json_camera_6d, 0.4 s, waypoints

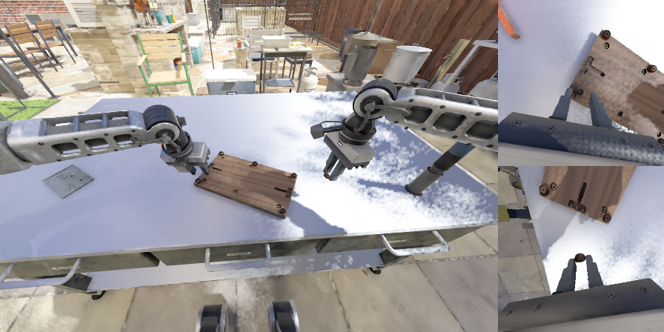R 229 19 464, -4 70 71, -21 -71 68, 19. L -155 15 520, 11 47 88, 99 1 -13, 33. Base. Head -2 45. Camera 454, 0 -71 -71
{"right": {"position": [0.229, 0.019, 0.464], "rotation": [-0.978, 0.118, -0.174, -0.206, -0.706, 0.678], "gripper": 0.019}, "left": {"position": [-0.155, 0.015, 0.520], "rotation": [0.073, -0.882, 0.466, 0.992, 0.014, -0.127], "gripper": 0.033}, "base": [0.000, 0.000, 0.000], "head": [-0.042, 0.784]}

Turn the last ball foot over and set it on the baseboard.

{"right": {"position": [0.147, -0.012, 0.457], "rotation": [-0.812, -0.250, -0.528, -0.203, -0.726, 0.656], "gripper": 0.014}, "left": {"position": [-0.097, -0.032, 0.468], "rotation": [-0.173, -0.895, 0.412, 0.871, -0.334, -0.360], "gripper": 0.034}, "base": [0.000, 0.000, 0.000], "head": [-0.042, 0.784]}
